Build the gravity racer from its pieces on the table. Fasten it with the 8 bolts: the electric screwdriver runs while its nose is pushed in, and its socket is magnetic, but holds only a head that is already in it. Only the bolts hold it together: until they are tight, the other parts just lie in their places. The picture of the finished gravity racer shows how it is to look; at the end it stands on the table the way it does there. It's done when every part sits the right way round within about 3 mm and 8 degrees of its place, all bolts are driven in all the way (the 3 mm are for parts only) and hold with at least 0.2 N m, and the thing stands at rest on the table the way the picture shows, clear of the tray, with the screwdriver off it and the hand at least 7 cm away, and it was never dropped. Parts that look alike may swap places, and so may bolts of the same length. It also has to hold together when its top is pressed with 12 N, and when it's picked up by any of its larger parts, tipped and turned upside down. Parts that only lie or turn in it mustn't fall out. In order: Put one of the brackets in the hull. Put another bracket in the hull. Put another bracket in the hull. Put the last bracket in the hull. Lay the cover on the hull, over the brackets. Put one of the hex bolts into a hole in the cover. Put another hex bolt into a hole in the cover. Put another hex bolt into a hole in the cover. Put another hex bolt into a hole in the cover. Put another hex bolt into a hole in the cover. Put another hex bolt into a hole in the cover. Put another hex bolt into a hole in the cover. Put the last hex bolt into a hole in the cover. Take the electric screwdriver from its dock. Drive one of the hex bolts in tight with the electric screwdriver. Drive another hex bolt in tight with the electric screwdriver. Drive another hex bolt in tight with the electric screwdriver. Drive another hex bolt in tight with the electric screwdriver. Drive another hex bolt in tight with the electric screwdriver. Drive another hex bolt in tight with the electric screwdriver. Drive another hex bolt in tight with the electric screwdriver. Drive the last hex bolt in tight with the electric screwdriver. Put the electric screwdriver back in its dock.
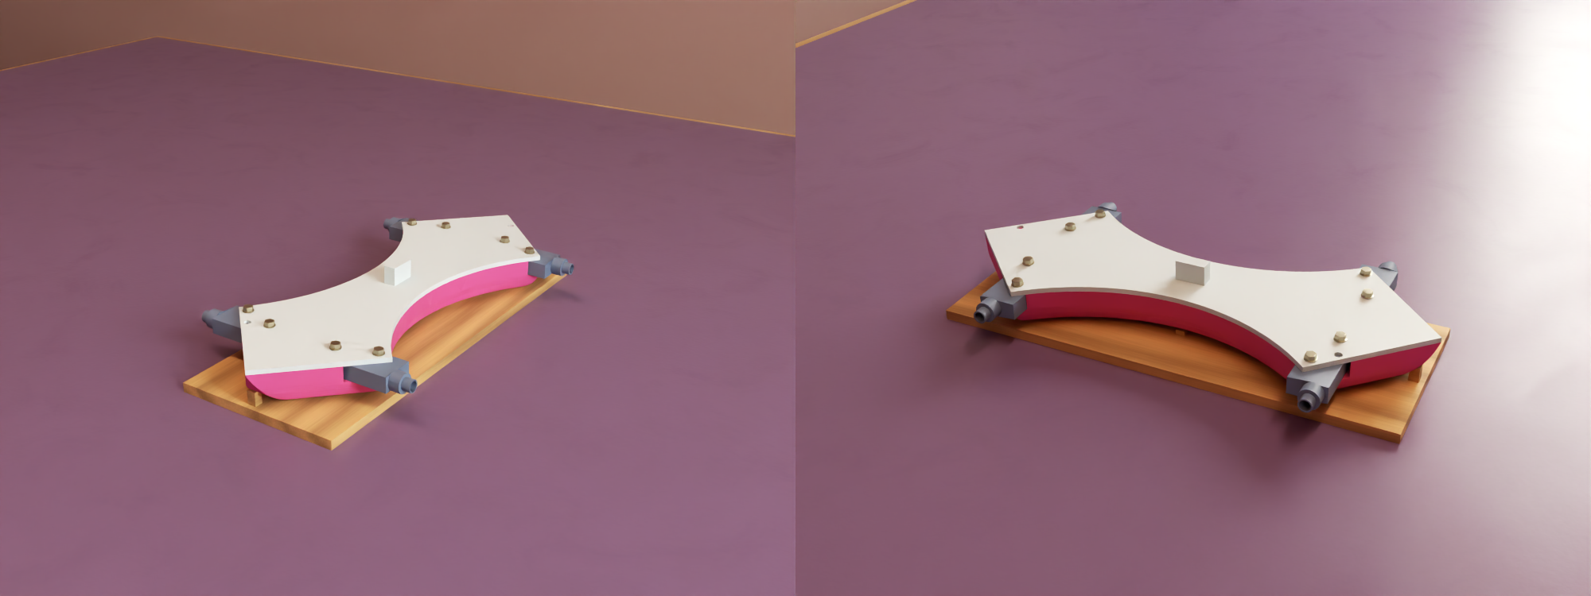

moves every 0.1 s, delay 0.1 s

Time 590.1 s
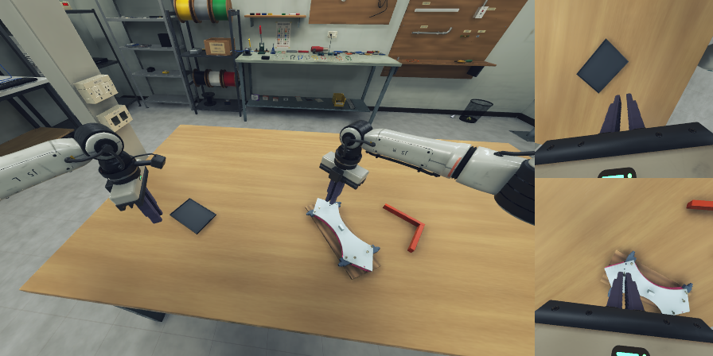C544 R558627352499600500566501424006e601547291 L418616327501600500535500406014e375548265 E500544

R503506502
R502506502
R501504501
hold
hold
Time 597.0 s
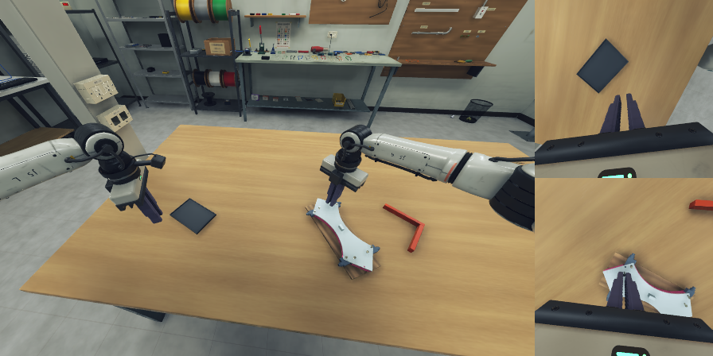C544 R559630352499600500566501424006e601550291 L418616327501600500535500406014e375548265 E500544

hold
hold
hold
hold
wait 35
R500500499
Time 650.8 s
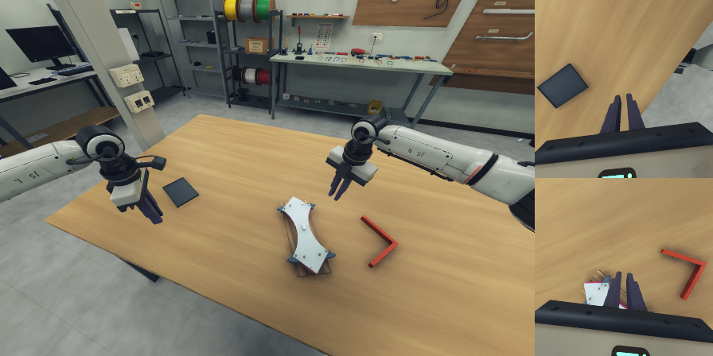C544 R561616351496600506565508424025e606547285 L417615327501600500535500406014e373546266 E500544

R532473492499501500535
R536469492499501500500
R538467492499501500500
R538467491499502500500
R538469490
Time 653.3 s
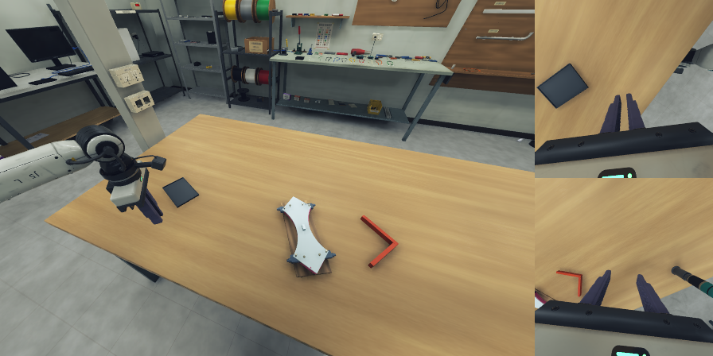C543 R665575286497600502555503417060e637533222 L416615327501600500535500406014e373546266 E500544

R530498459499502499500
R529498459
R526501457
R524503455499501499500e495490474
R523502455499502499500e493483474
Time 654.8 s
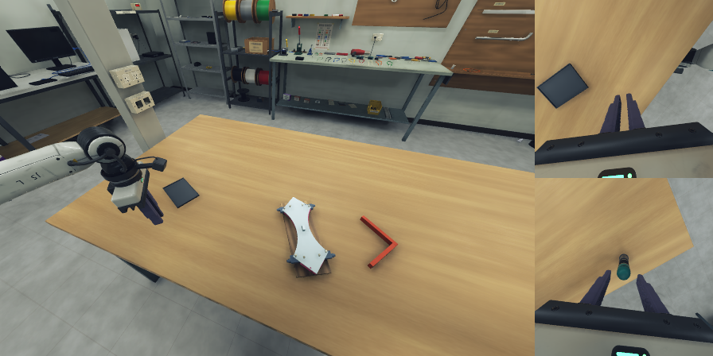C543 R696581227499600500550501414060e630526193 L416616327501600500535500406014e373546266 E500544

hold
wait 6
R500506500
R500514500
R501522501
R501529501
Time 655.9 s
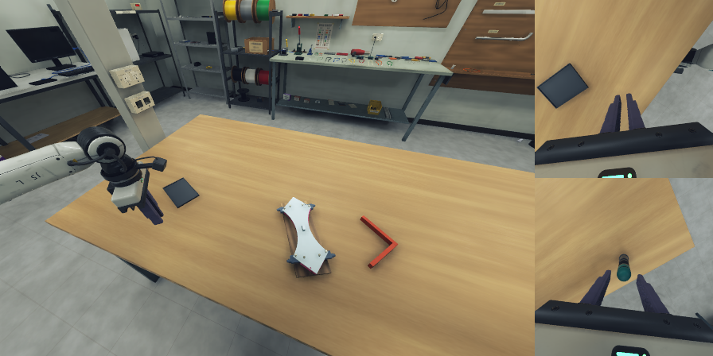C543 R696585227499600500550500414060e630527193 L417616327501600500535500406014e374546266 E500544

R500533501
R500533500e500512498
R500527500
R500520500
R500511500
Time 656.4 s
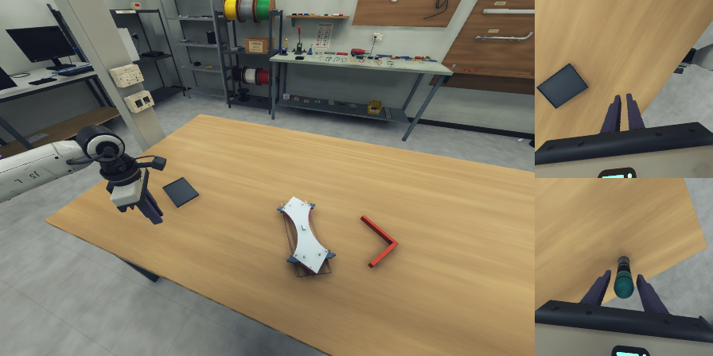C543 R696601227499600500550500414060e630531192 L417615327501600500535500406014e373546266 E500544

hold
hold
R500500499500500500460
R500500499500500500460
R500500500500500500460
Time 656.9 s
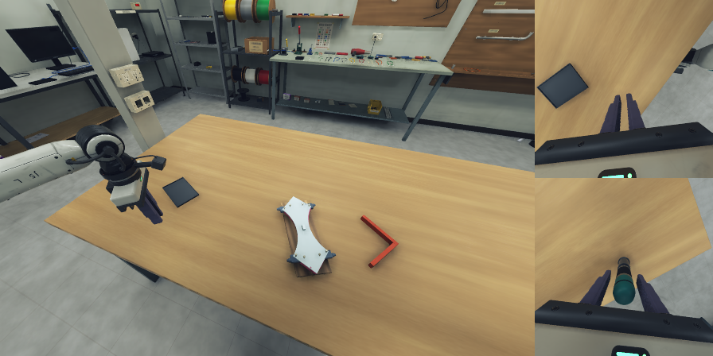C543 R696603227499600500550501414060e630531192 L416615327501600500535500406014e373546266 E500544

R500500500500500500460
R500500500500500500463
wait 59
R500499500 L502500500500500499486
R500496500 L509500500500501497500
R500491500 L518500500500502495500
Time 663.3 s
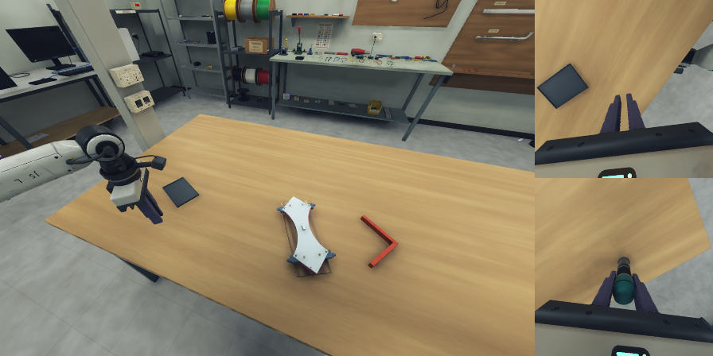C543 R696602227499600500550501414036e630531192 L417615327501600500535500406014e373546266 E500544

R500483500 L531502500500503491500
R500477500 L541503501500504488500
R500474500 L548503502500504486500
R500474500 L552502502500504485500
R499475500e501496502 L552500502501505485500
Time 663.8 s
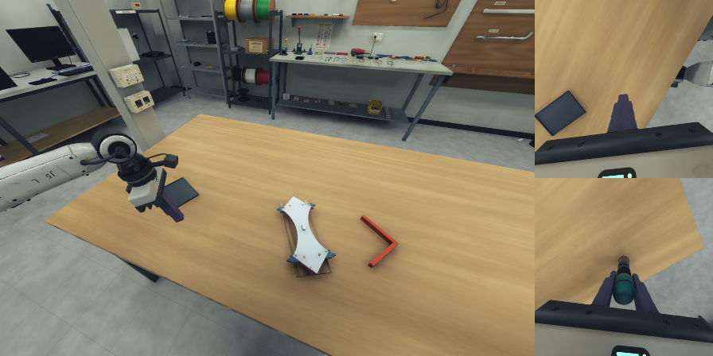C543 R696592227499600500550501414036e630527192 L438616328522598499527493404000e377550270 E500544

R499474500 L552498502502505484500
R500473500 L552499501501504484500
R498472502 L552500501501504485500
R491473507 L552501500502504485500e512513508
R482475513 L552500501503504484500
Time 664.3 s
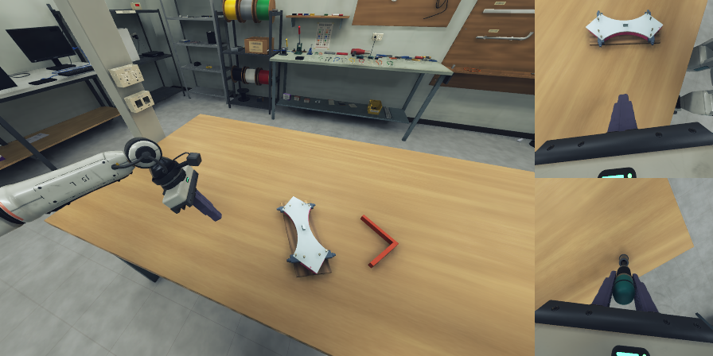C544 R695579228499600500550501413036e629525193 L468617329549587498516489402000e384559277 E500544

R472481520e493486490 L550500502503504484500
R464489528e491480490 L549500503503504485500
R460495532 L549500502503503485500
R458498534 L550500501503503484500
R459500534 L551500502503503484500
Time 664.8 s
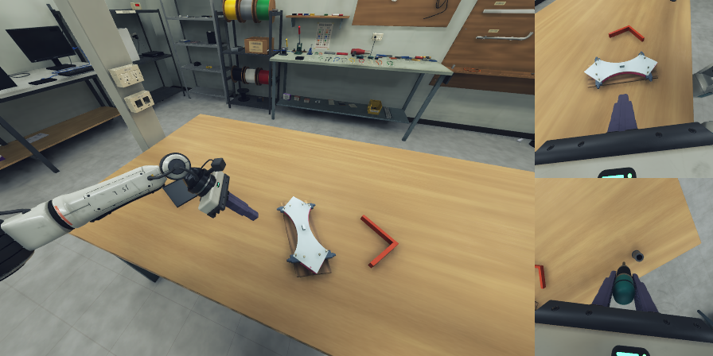C544 R677573242500600500550500413036e625519189 L496618329572570497505490401000e395570280 E500544

R459502533 L551501502504503485500
R459503533 L550503501504502485500
R459502532 L547506501504502485500
R459501531e507504512 L540511501504502486500
R458501531 L532514501503501488500
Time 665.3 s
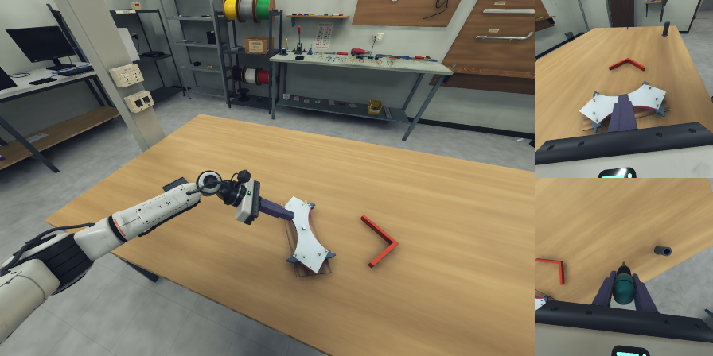C544 R654574260500600500550500413036e627519192 L524620330589546496497496400000e411585281 E500544

R458502532 L519515500502500492500
R459503532 L508513499501500496500
R459502533 L503507500
R460502533 L501502500
R461502532e512519538
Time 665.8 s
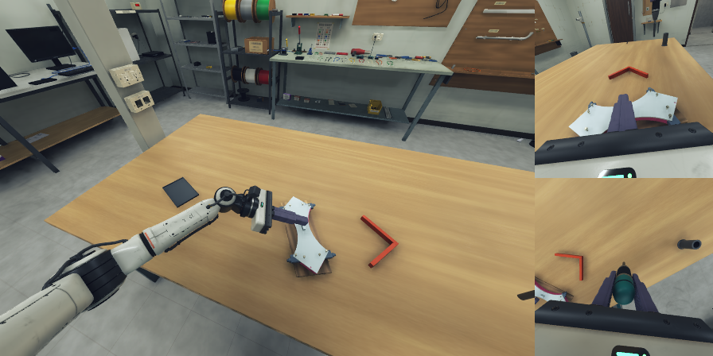C544 R632574278500600500550500414036e633521206 L531624329593537496496499400000e418588278 E500544

R462503532
R461503532
R459503531
R459503532e498529555
R459503533
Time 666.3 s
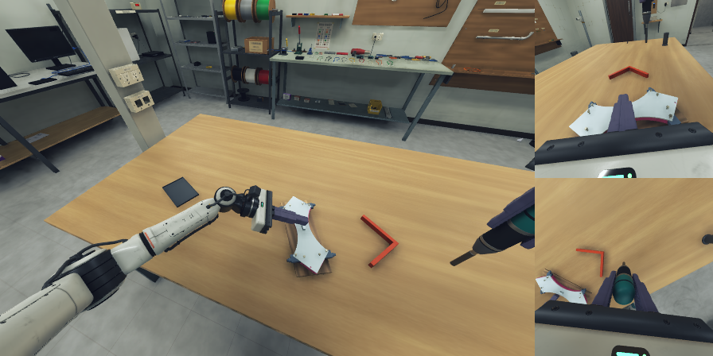C544 R612578294499600500550500413036e636534227 L531626330593537496496499400000e418590278 E500544

R459503533e487519554
R458503533e485507549 Le499501501
R458502532e484498544
R458503531e482493541
R458504532e480488538
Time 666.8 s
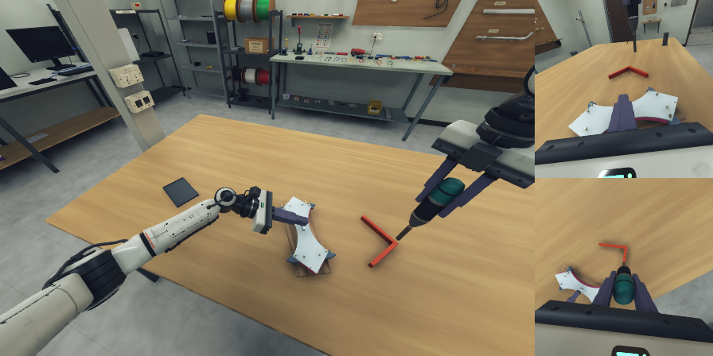C543 R587579314500600500550500414036e627540261 L531624329593537496497499400000e418589278 E500544

R459504533e477485536
R459504533e475483535 Le501499499
R459505532
R459504532
R459504531
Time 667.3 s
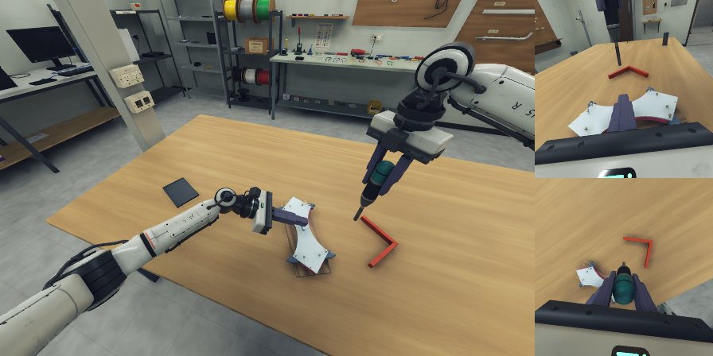C543 R567582331500600500550500414036e616535278 L531625329593537496496499400000e418589278 E500544

R461506531
R462508531
R465511528
R470513523
R480512516
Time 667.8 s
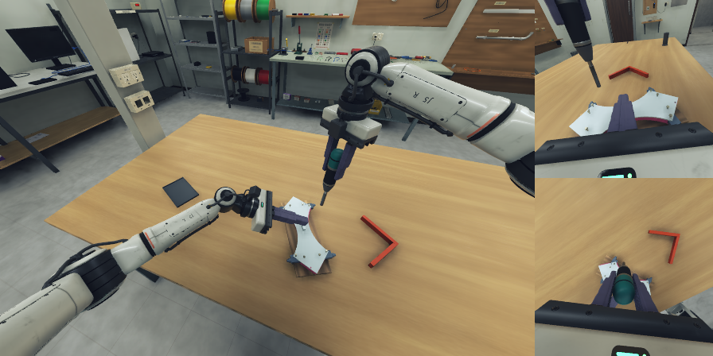C544 R545586348500600500550500414036e595535294 L531624329593537496497499400000e418588278 E500544

R490510509
R497505504
hold
R499499499
hold
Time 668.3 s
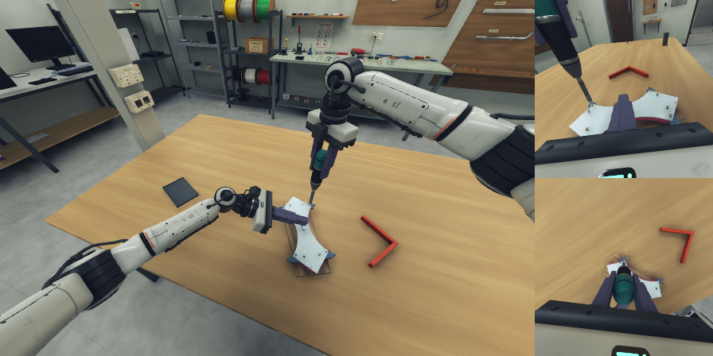C544 R539591353500600501550501414036e588536297 L531624329593537496497499400000e418588278 E500544

hold
hold
hold
hold
hold
hold
hold
hold
R500498500
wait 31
L500501500
L500503500
L500503499
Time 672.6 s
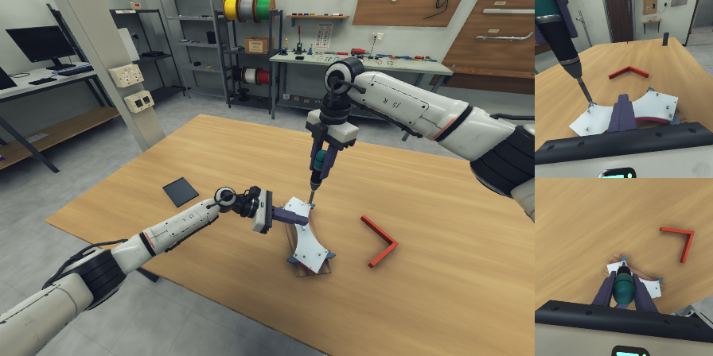C544 R539591352499600501550501414036e588536297 L531624329593537496497499400000e418588278 E500544

L500502499
L500502500
L500502500
L500502500
L500502500
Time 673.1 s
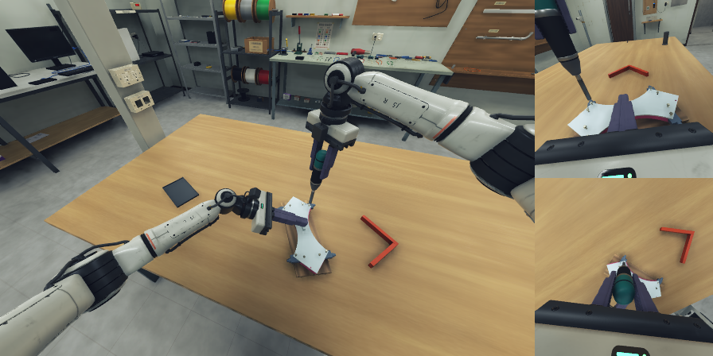C544 R539591352499600501550501414036e588536297 L531626329593537496497499400000e419589277 E500544

L500502500
L500502499
L500502499
L500502500
L500502500
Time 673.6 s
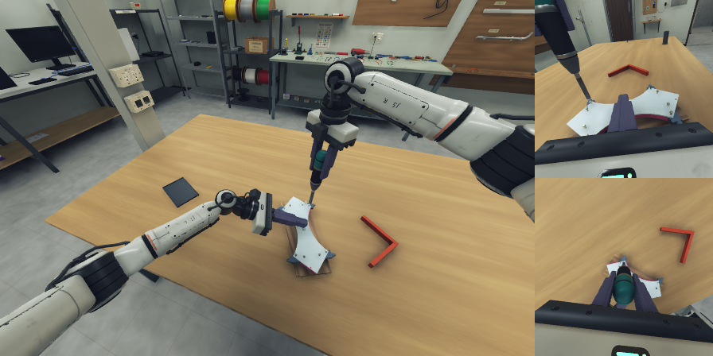C544 R539591352499600501550501414036e588536297 L531627329593537496497499400000e419589277 E500544

hold
L500501500
hold
hold
hold
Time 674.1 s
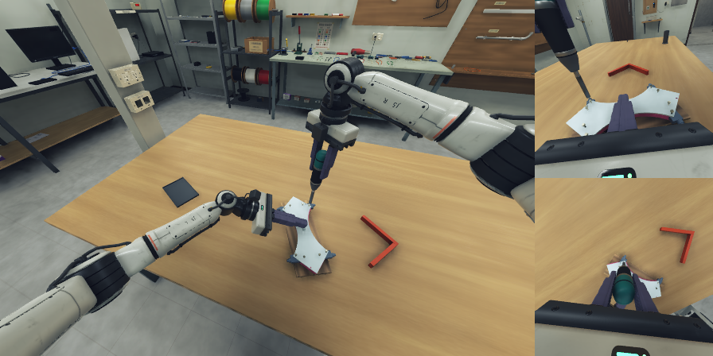C544 R539591352499600501550501414036e588536297 L531628329593537496497499400000e420589277 E500544

hold
L500501499
L500502499
L499503500
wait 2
L500504499
hold
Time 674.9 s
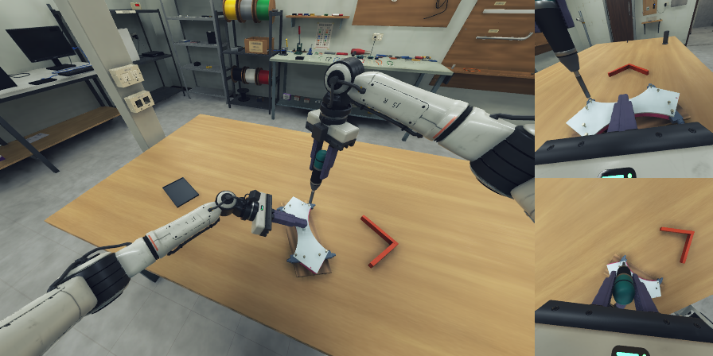C543 R539591353499600501550501414036e588536297 L531628330593536496497499400000e420590277 E500544

L499505499
hold
hold
hold
hold
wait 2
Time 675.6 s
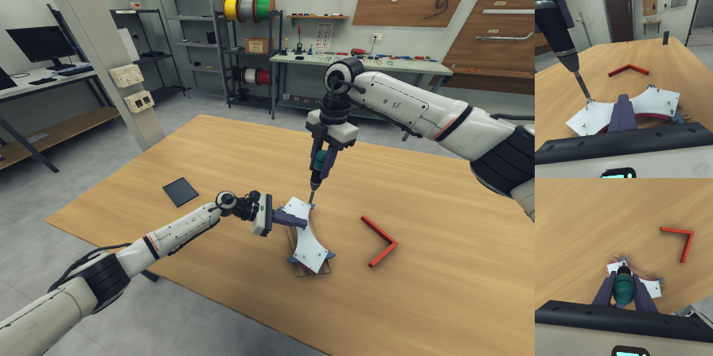C543 R539591353499600501550501414036e588536297 L531628330593536496497499400000e420590277 E500544

hold
hold
hold
hold
hold
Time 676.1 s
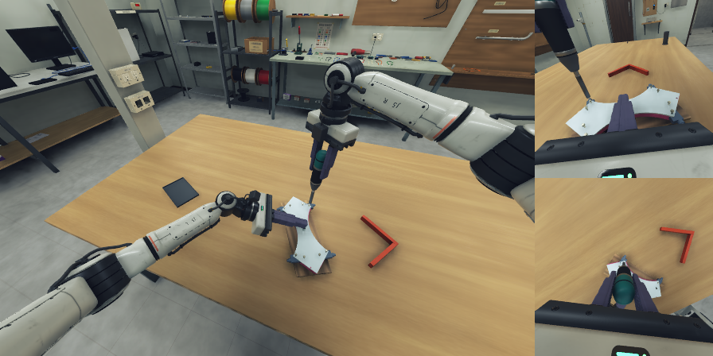C543 R539591353499600501550501414036e588536297 L531628330593536496497499400000e420590277 E500544

hold
hold
hold
hold
hold
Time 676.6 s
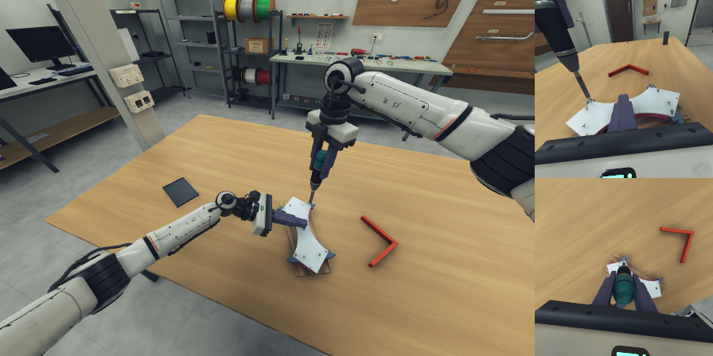C543 R539591353499600501550501414036e588536297 L531628330593536496497499400000e420590277 E500544

hold
hold
hold
hold
hold
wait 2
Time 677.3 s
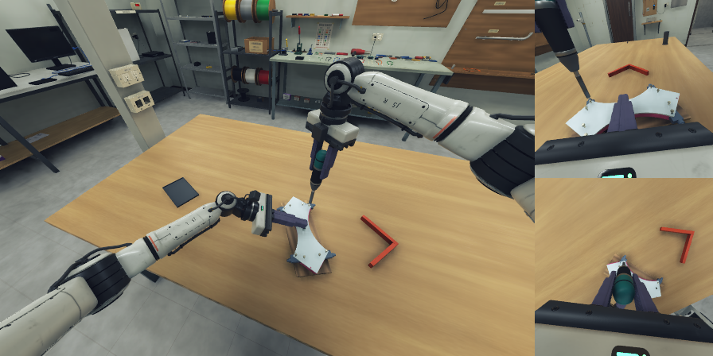C543 R539591353499600501550501414036e588536297 L531628330593536496497499400000e420590277 E500544

hold
hold
hold
hold
hold
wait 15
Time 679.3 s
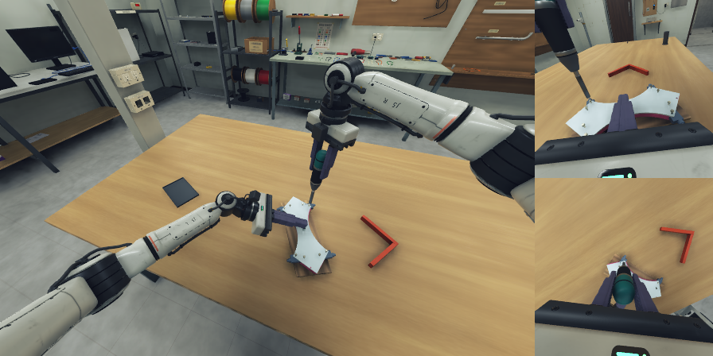C543 R539591353499600501550501414036e588536297 L531628330593536496497499400000e420590277 E500544

hold
hold
hold
hold
hold
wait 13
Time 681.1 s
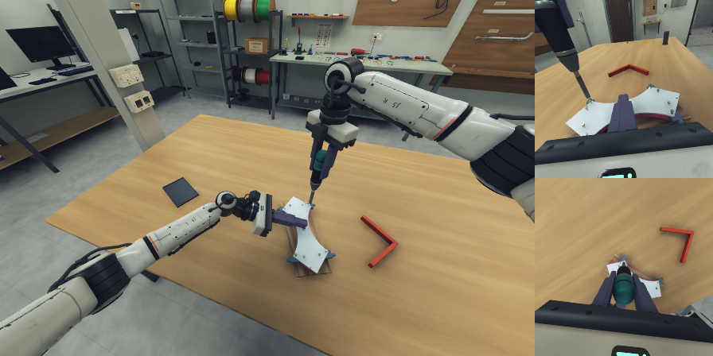C543 R539591353499600501550501414036e588536297 L531628330593536496497499400000e420590277 E500544

hold
hold
hold
hold
hold
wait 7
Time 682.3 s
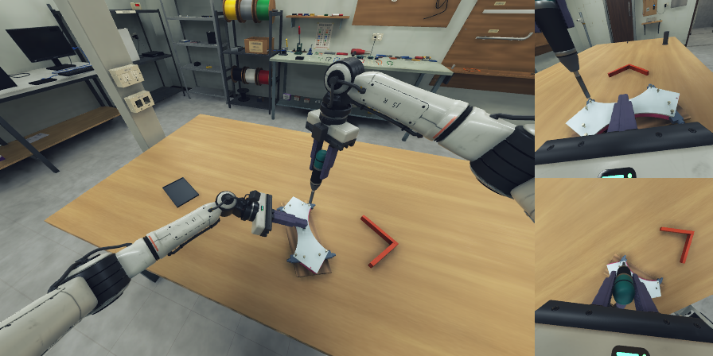C543 R539591353499600501550501414036e588536297 L531628330593536496497499400000e420590277 E500544

hold
hold
hold
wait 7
R500500500
R499504500
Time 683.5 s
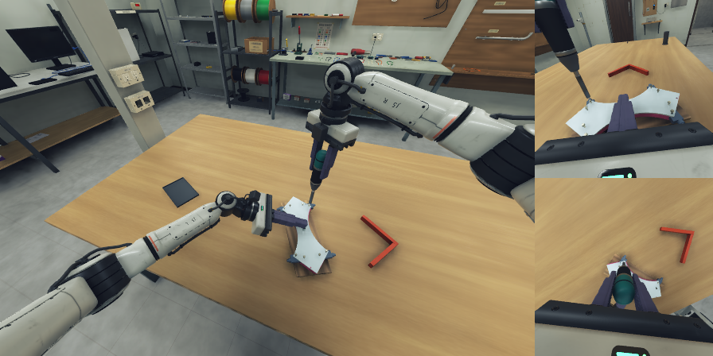C543 R539591353499600501550501414036e588536297 L531628330593536496497499400000e420590277 E500544

R498505499
R499503500 L499506500
hold
hold
R500498500
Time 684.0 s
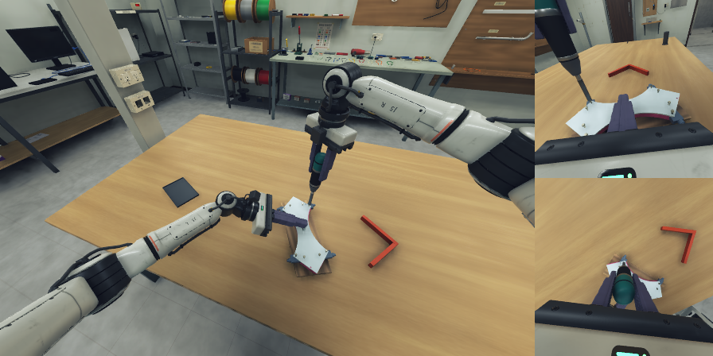C543 R539593352499600501551501414036e588537297 L532628330593536496496499400000e420590277 E500544

L499505499
R500501500 L499506499
R500504500
R500505500
R501505500
R501506500
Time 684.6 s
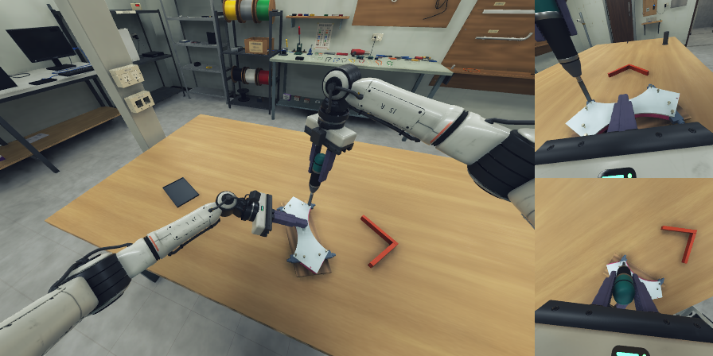C543 R539594352499600501551501414036e588538297 L532628330593536497497499400000e420590277 E500544

R501506500
R501506501
R499506500
R500507500
R500507500
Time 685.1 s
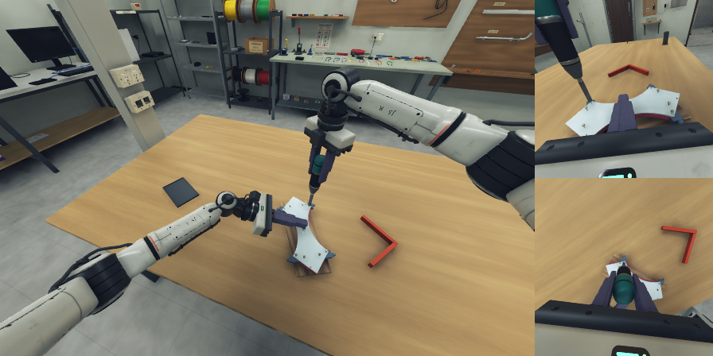C543 R539595352500600501551501414036e588538297 L532628330593536497497499400000e420590277 E500544

R500507501
R500508501
hold
hold
hold
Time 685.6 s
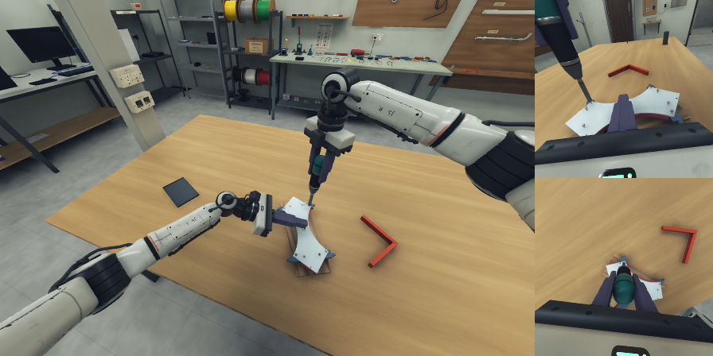C543 R539595353500600500550501414036e588538297 L532628330593536497497499400000e420590277 E500544

R500509500
R500509500500500500500
R500508501
hold
hold
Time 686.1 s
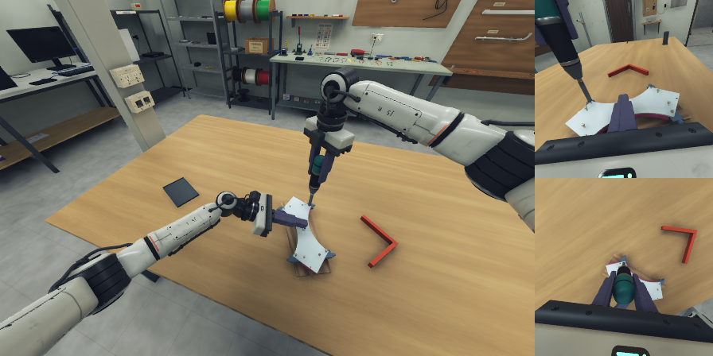C543 R539595353500600500550500414036e588538297 L532628330593536496497499400000e420590277 E500544

hold
hold
R501509500
hold
hold
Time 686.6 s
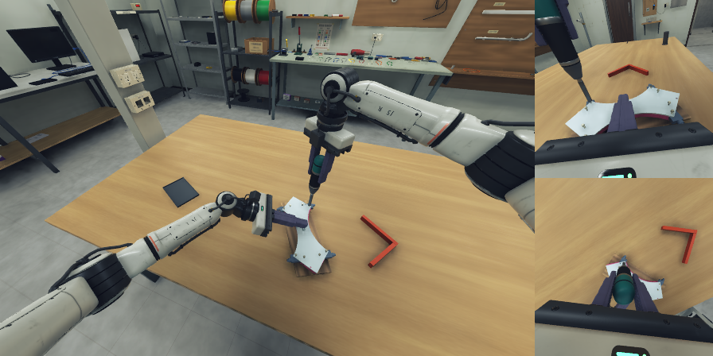C543 R539595353500600501551500414036e588538297 L532628330593536496497499400000e420590277 E500544

R501508501
hold
R500509501
hold
hold
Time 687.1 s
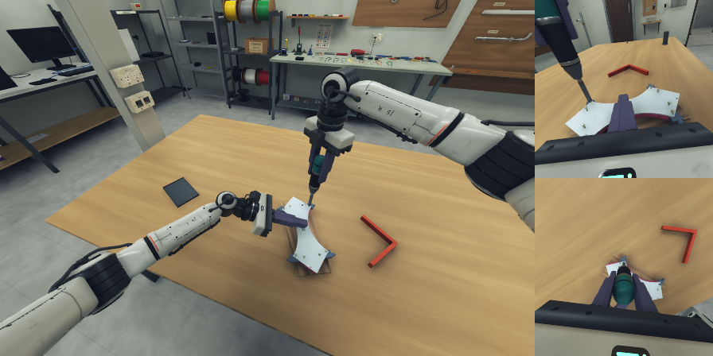C543 R539595353500600500550500414036e588538297 L532628330593536496497499400000e420590277 E500544

R501510500
L499507500
hold
hold
hold
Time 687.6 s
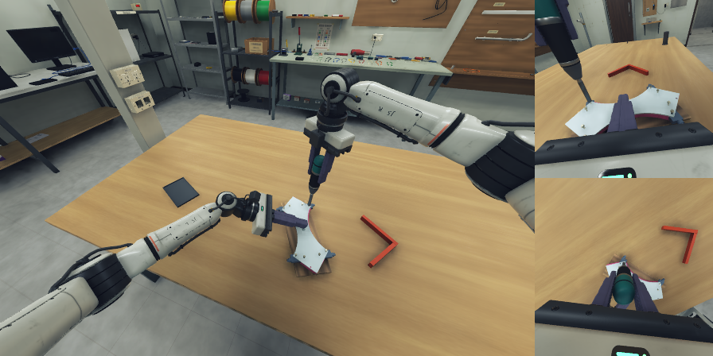C543 R539595353500600501551501414036e588538297 L532628330593536497497499400000e420590277 E500544

R501511501
hold
hold
R501510500
R501510500
